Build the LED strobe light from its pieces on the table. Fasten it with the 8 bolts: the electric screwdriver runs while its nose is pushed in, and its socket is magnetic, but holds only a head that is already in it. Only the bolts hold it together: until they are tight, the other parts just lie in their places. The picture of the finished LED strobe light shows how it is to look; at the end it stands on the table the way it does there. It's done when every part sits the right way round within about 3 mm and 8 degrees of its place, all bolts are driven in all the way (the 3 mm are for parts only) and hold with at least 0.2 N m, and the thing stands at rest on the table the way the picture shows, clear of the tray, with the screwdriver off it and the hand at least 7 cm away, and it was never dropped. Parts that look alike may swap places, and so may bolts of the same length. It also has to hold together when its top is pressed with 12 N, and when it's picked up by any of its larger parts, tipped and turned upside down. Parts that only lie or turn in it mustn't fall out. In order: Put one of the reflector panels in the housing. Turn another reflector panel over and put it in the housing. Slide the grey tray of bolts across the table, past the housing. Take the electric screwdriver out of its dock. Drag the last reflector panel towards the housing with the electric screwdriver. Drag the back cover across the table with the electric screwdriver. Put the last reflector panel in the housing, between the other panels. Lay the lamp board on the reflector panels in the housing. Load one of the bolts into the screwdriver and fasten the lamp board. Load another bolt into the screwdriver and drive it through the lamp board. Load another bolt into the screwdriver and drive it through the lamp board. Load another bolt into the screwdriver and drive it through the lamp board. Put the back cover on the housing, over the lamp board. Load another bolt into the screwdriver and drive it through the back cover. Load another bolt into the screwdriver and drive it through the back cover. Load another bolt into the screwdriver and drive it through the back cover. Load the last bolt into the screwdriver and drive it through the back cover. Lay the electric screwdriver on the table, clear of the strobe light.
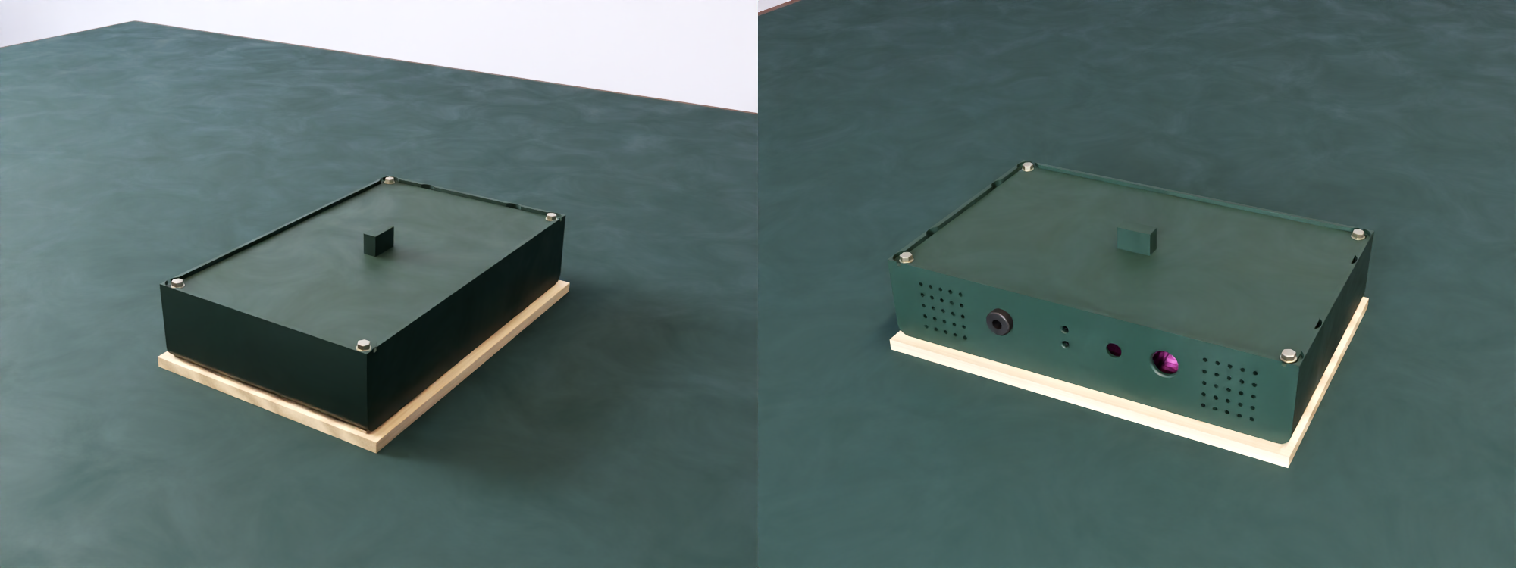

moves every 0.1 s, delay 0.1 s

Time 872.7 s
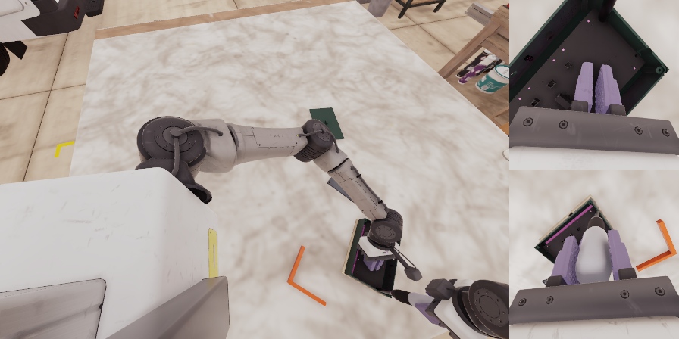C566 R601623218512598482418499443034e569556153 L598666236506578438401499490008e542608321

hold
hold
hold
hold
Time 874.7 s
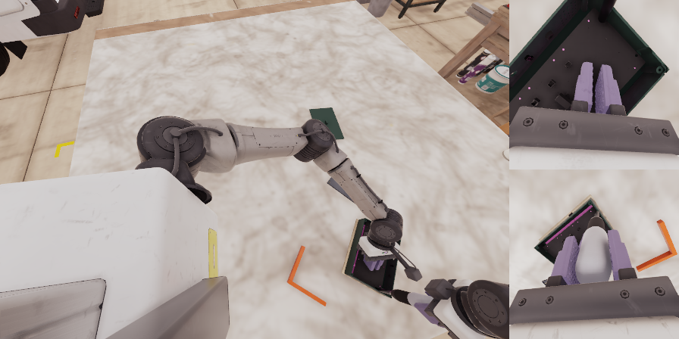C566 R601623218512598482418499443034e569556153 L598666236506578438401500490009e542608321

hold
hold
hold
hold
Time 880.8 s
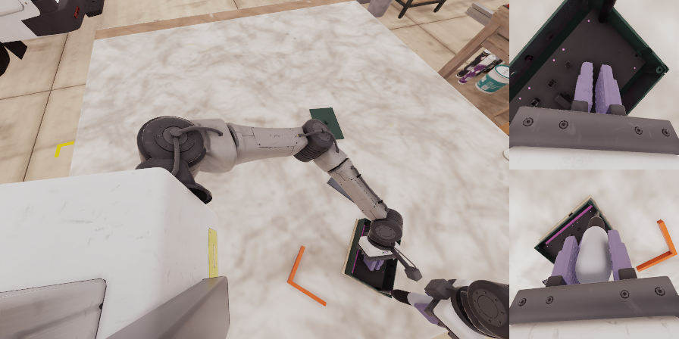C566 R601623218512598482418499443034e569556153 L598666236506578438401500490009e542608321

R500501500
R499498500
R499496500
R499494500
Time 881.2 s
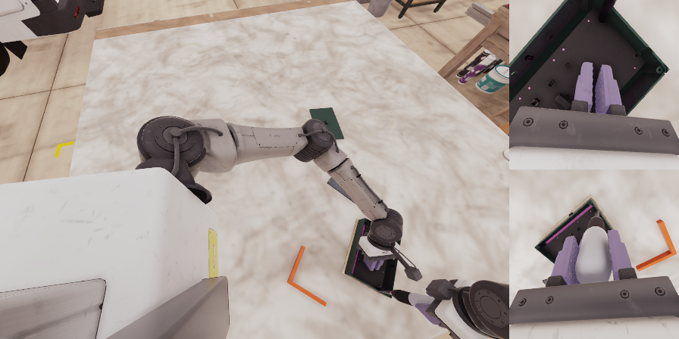C566 R601623218512598482418500443034e569555153 L598666236506578438401500490009e542608321

R499490500e498492500
R499488501 Le502499500
R499492501
R500495501
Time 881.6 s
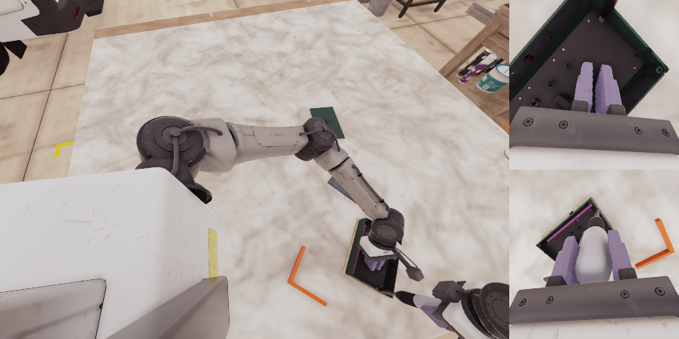C566 R601618218512598482418500443034e568552153 L598665236506578438401500490009e542607322

R500499500
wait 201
R500498500 L499502500
R500493501 L499498502
R500486503 L499490504
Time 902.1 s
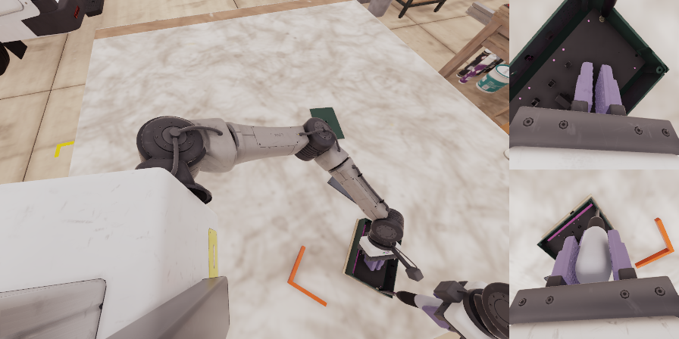C566 R601618218512598482418500443034e568552153 L598665236506578438401500490009e542606322

R499475504 L499476508
R496467507 L500466514
R486472518 L499468527
R475484531e501487522 L496477539
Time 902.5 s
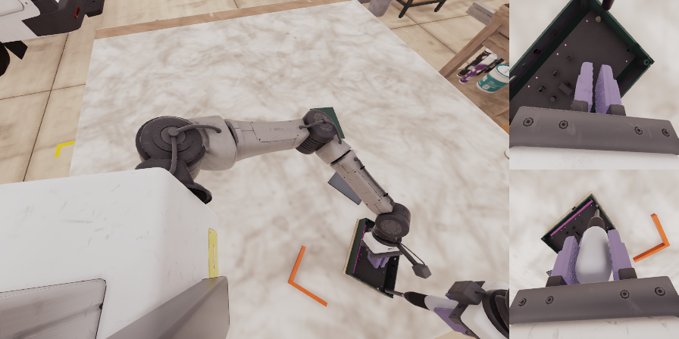C566 R600608219512598482418500443034e567547153 L598656240506579438401500490009e542602327

R469491539 L494485548501501500500
R468493541 L496489550503503499500
R469494540e500494534 L499494550506507498500e487487525
R468493539 L502498550509512497500
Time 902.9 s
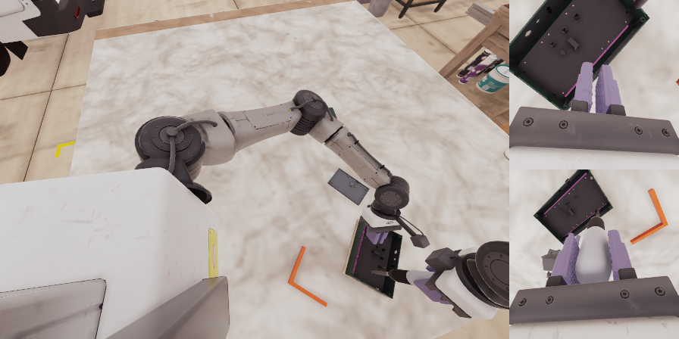C565 R588604234512598482418500443034e568544164 L596649259506580440400501491009e535597341

R468494538 L505504553513516496500
R468494538e496494536 L506508554516519495500
R468494538 L508510553518520494500
R468493538 L509510553518520494500
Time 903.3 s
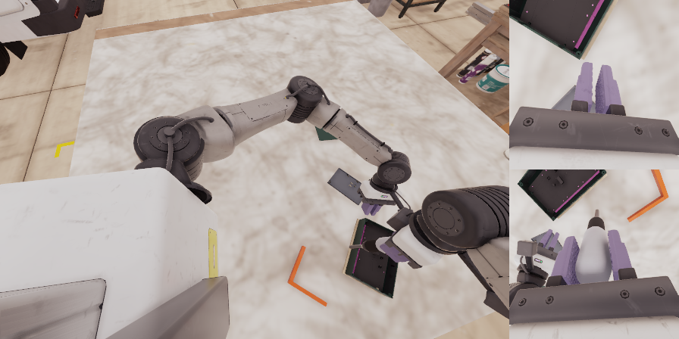C566 R573601253513597481418500443034e566540184 L598650284499590457402507518009e533590347

R469493538 L509509553518521494500e501487503
R471494536 L509509554518521494500
R477501528 L509508554518520494500
R486508518e495503519 L508508552517519494500
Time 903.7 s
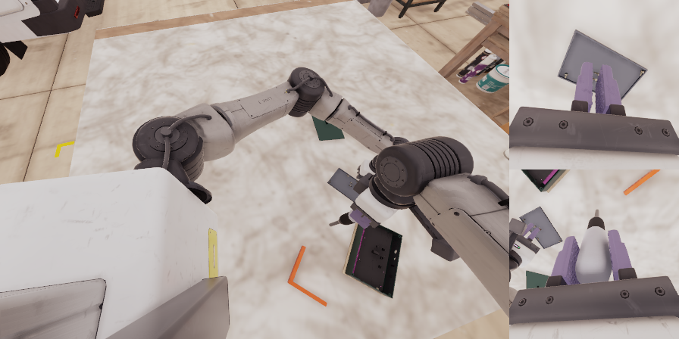C566 R561599267512597481418500443034e564540196 L601653304498598479411508546009e532587349

R494508508 L507506542515516495500
R499504502 L505505530511512496500
L503503516507507498500
L501501507503503499500
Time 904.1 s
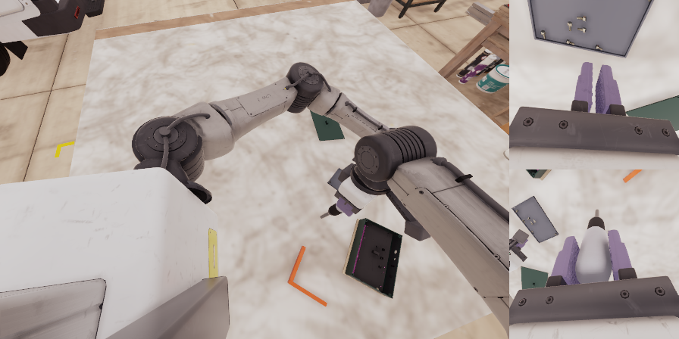C566 R557602272513597482418500443034e562541202 L604657323503600501426501567009e531585351

hold
hold
hold
hold
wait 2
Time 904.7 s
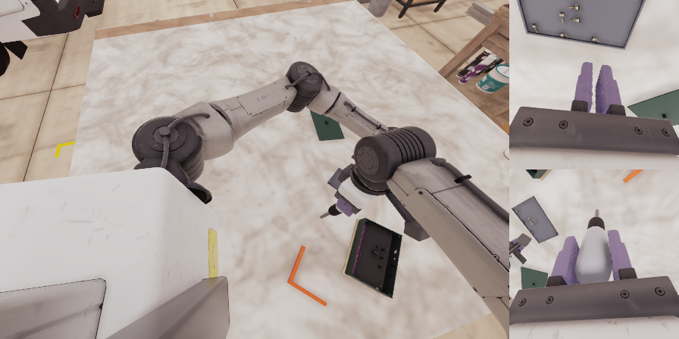C566 R557602272513597482418500443034e562541202 L605657324504600503427501568009e531585351

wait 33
L501501500500500500503
L502506501502500498503
L503512502504500496497
L504522503508500493500e503506496
L506530504510500491496
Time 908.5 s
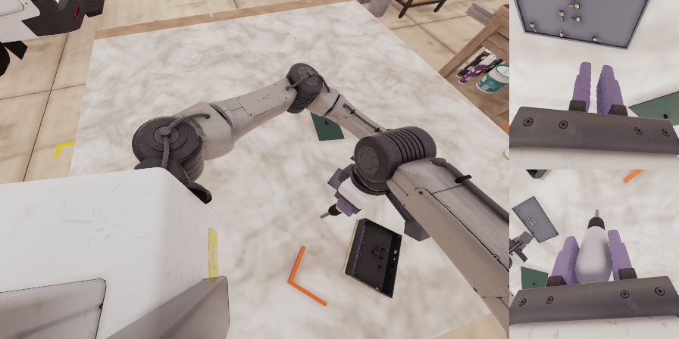C566 R557602272513597482418500443034e562541202 L605659324506600506427501568012e531586350

L505526503508501492497
L503518502504500496497
R500499501 L502510501
L501506500501500499497
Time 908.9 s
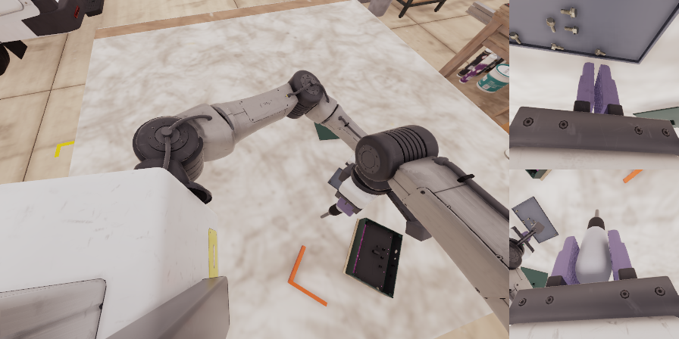C566 R557601272513597482418500443034e562541202 L607669326516597516427501568005e532590348

L499502500
L497501498500500500500
L497500497
L497500496
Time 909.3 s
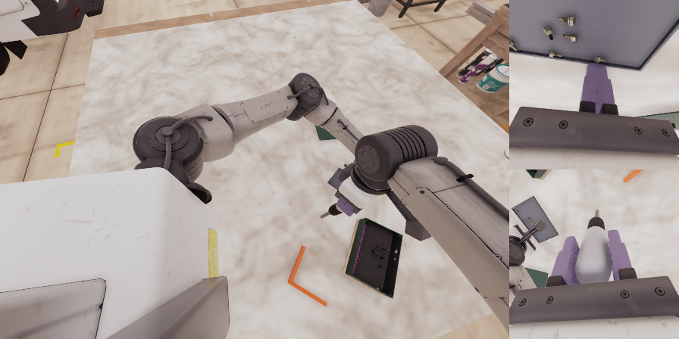C566 R557602272513597482418500443034e562541202 L607671325517597517427501568000e532591347

L496500495
L495500495
L495500495
L496500495
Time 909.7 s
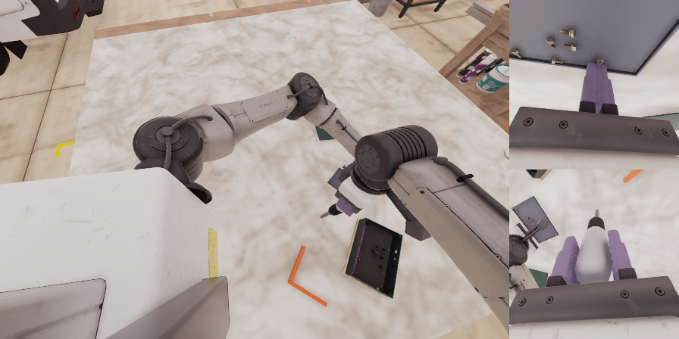C566 R557602272513597482418500443034e562541202 L605671323517597517427501568000e532591348

L496500495
L495500495
L495500495
L495501496
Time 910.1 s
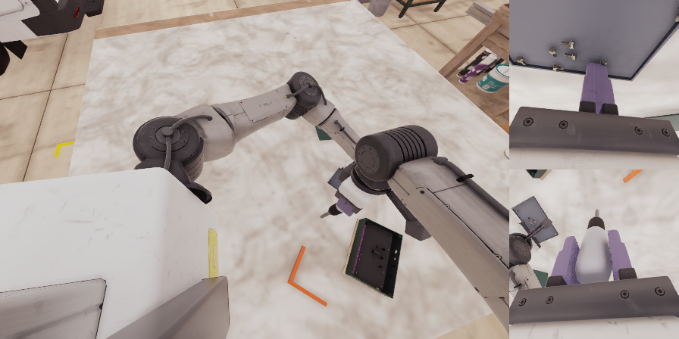C566 R557602272513597482418500443034e562541202 L603671321517597517427501568000e531591349

L495501495
L495501496
L496501496e501497500
L497501497
